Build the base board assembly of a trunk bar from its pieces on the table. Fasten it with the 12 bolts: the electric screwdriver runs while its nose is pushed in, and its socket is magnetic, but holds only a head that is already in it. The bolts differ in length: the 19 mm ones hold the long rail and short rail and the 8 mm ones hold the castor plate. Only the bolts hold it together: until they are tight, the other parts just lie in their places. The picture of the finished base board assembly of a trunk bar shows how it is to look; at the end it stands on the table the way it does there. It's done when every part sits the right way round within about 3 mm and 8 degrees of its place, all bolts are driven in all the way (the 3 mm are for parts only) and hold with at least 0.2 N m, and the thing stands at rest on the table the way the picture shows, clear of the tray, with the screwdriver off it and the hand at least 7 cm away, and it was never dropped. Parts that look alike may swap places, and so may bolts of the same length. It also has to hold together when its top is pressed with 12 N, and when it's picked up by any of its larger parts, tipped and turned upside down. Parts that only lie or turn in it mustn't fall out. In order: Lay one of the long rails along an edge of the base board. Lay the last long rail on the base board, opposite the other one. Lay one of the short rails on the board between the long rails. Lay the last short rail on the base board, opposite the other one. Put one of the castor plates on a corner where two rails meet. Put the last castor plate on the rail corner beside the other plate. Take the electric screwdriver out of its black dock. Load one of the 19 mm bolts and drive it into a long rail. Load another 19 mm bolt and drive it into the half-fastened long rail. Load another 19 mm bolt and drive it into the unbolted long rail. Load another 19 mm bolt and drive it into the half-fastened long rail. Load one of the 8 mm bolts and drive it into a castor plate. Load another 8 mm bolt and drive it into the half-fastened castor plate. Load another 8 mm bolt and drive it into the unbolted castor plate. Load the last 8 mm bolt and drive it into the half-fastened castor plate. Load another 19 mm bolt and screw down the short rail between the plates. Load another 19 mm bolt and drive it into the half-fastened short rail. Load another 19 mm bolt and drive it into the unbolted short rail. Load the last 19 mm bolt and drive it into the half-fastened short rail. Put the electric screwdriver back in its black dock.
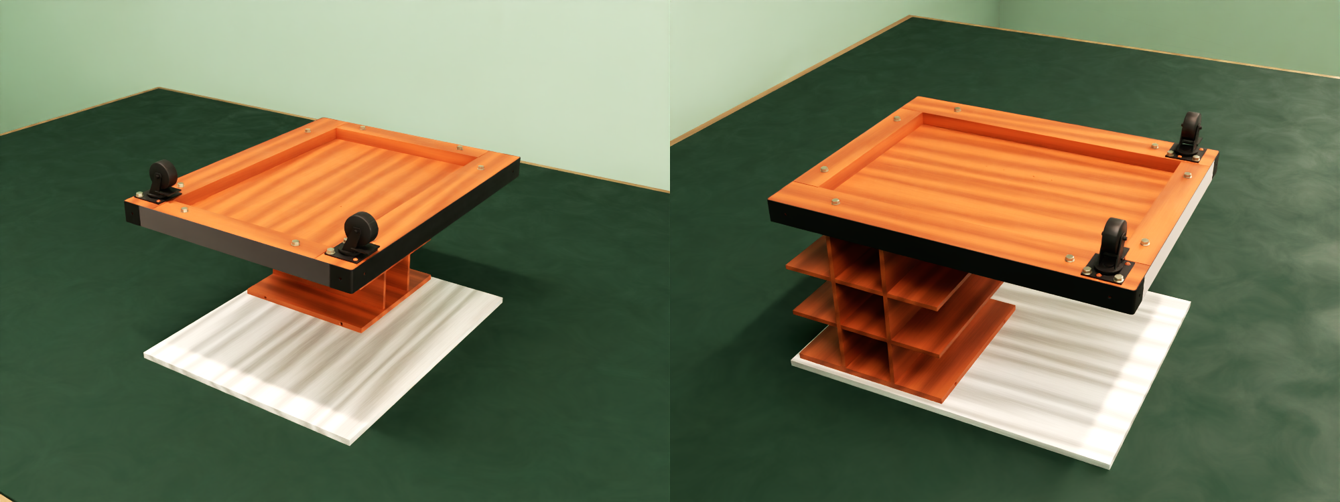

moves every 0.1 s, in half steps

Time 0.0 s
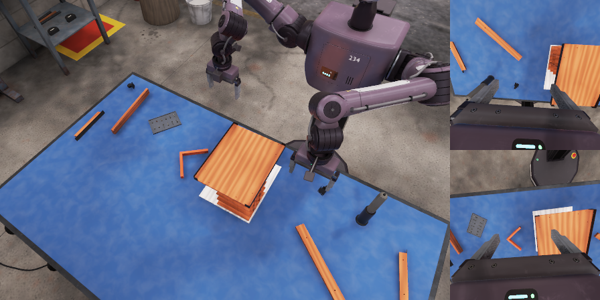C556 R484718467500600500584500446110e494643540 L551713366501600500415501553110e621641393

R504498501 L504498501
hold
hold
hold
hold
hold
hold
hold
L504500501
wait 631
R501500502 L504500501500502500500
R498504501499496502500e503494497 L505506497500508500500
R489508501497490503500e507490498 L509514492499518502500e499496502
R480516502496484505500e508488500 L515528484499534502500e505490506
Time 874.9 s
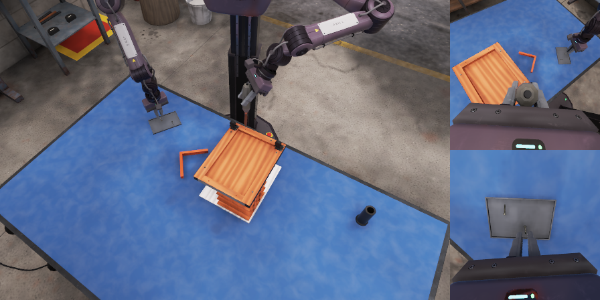C556 R400793501500600501415500448011e377658532 L500713449444581482470500595029e610652487

hold
hold
hold
hold
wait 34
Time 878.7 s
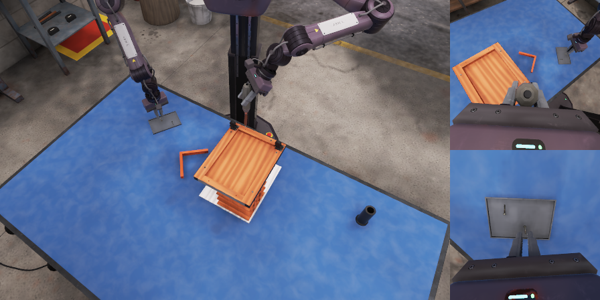C556 R400793501500600501415500448011e377658532 L500713449444581482470500595029e610652486

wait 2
L501500502
L501506502
L501512504
L501510504e497500495
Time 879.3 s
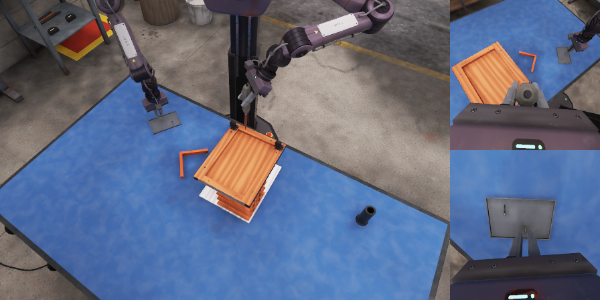C556 R400793501500600501415500448011e377658532 L500715449444581482470500595029e610653487

L501506502
hold
L501500504
L503500505
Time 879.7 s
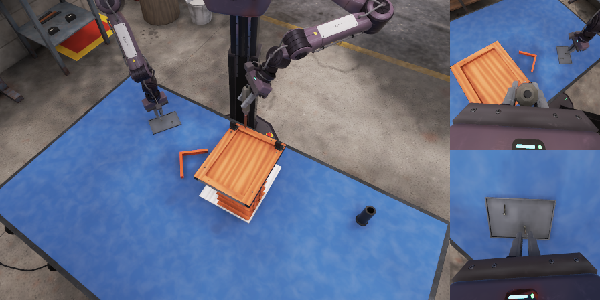C556 R400793501500600501415500448011e377658532 L500716449444581482470500595029e610652486

L503500505
L501498504
L497498503
L498498501
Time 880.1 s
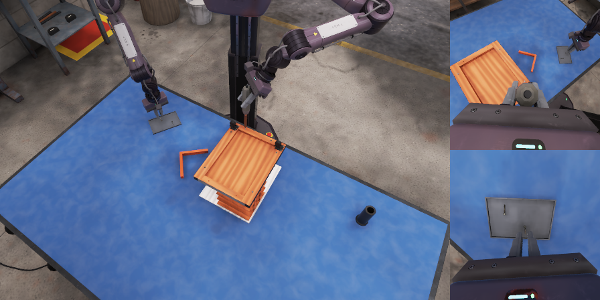C556 R400793501500600501415500448011e377658532 L500717450444581482470500595029e610653486

L499496498502500501500
L503496497
L506496500499500502500
L507498504
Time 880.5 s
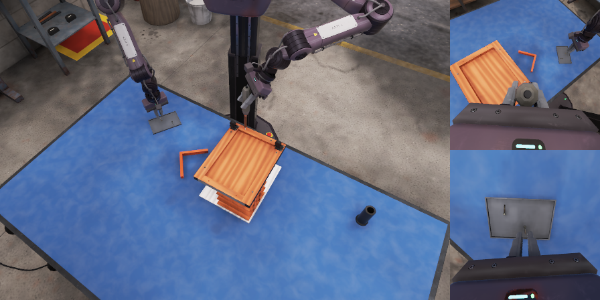C556 R400793501500600501415500448011e377658532 L500716449444581483470499595029e610653486

L504498507
L501500504
L499500502
hold
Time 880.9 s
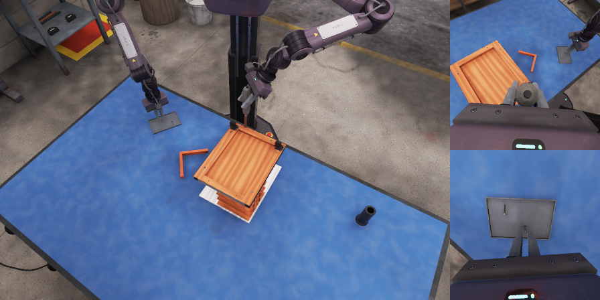C556 R400793501500600501415500448011e377658532 L500717449444581482470500595029e610653487

hold
hold
hold
hold
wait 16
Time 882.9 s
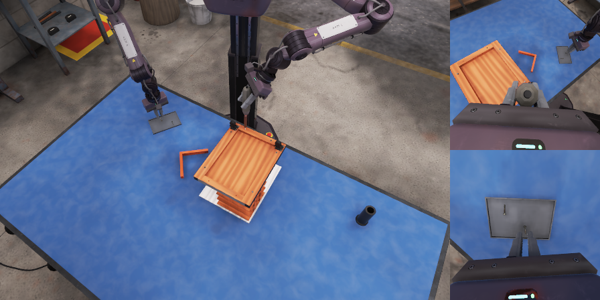C556 R400793501500600501415500448011e377658532 L500717449444581482470500595029e610653486

hold
hold
hold
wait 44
L499504502
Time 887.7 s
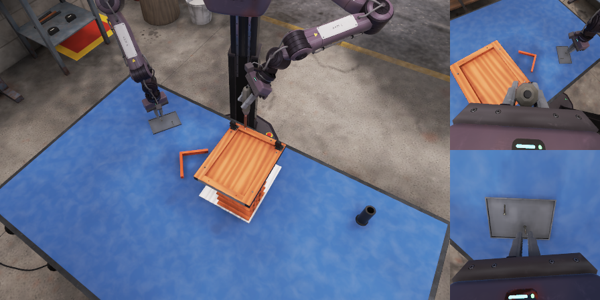C556 R400793501500600501415500448011e377658532 L500717449444581482470500595029e610653486

L499510502
L501510502
L501508502
L501508504
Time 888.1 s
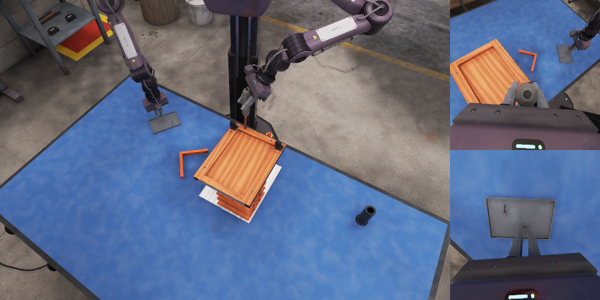C556 R400793501500600501415500448011e377658532 L500719449444581482470500595029e610654487

L501508504
L501510502
L501512502
hold
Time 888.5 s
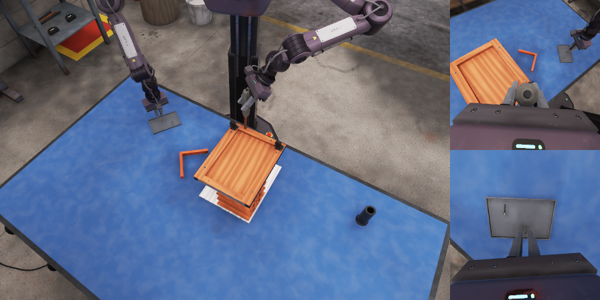C556 R400793501500600501415500448011e377658532 L500720449444581482470500595029e609654487

hold
L501510502
hold
hold
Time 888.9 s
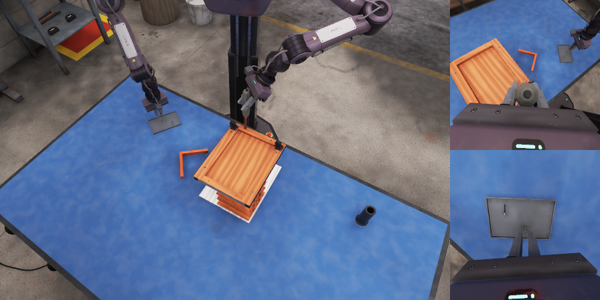C556 R400793501500600501415500448011e377658532 L500720449444581482470500595029e609654487

hold
hold
hold
Le495534515
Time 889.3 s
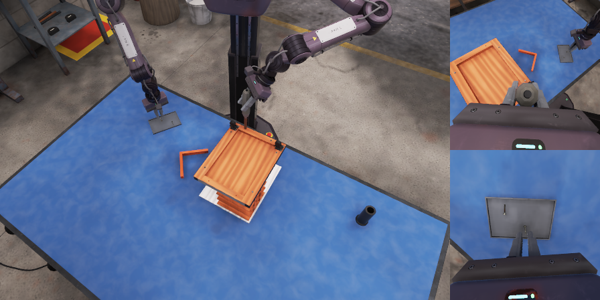C556 R400793501500600501415500448011e377658532 L500720449444581482470500595029e609654487

hold
R499504502
R499512502 L501506502
R501520502
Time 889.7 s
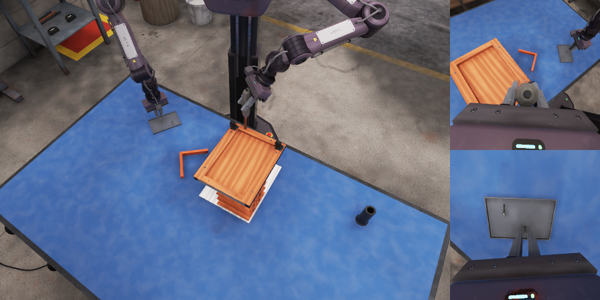C556 R400794501500600501415500448011e378659531 L500721449444581482470500595029e609658488

R500524500 L501508502
R500520500
R499510502
hold
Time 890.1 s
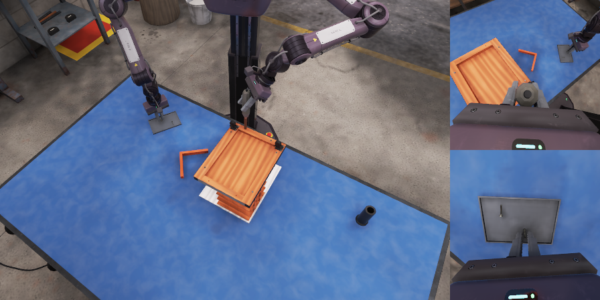C556 R399799501500600501415500448011e380662530 L500721449444581482470500595029e609658488

R502500501
R502502501
hold
L499508502
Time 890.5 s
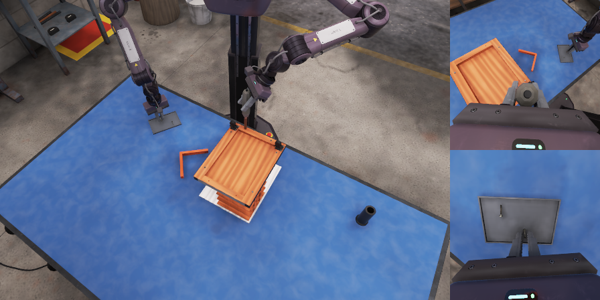C556 R400799501500600501415500448011e380662530 L500721449444581482470500595029e609658488

hold
hold
L501508502
hold
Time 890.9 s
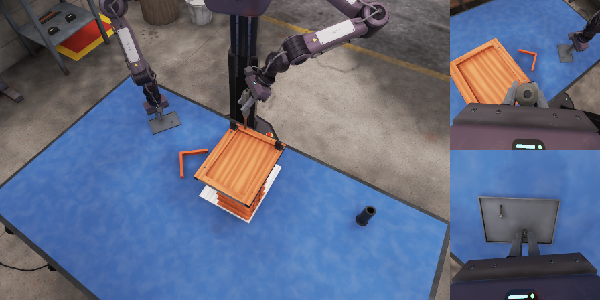C556 R400799501500600501415500448011e380662530 L500721449444581482470500595029e609658488

hold
hold
hold
hold
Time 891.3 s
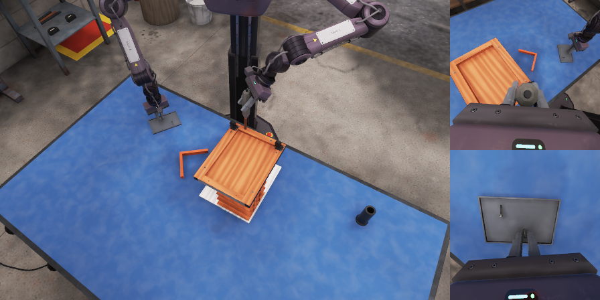C556 R400799501500600501415500448011e380662530 L500721449444581482470500595029e609658488

hold
hold
R502502501500500500497
hold
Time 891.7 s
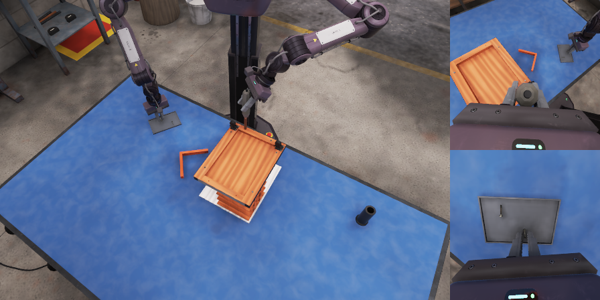C556 R400799501500600501415500448011e380662530 L500721449444581482470500595029e609658488

hold
hold
R501502502500500500497
hold
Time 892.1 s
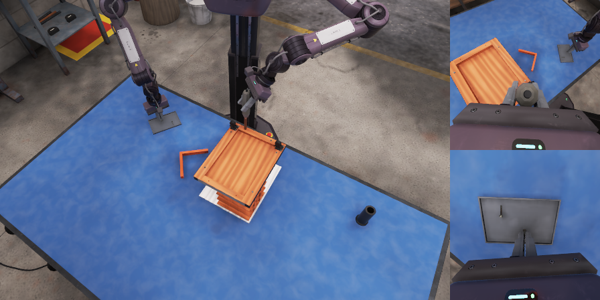C556 R400799501500600501415500448002e380662530 L500721449444581482470500595029e609658488

hold
hold
R499500502
R499498502501500498507
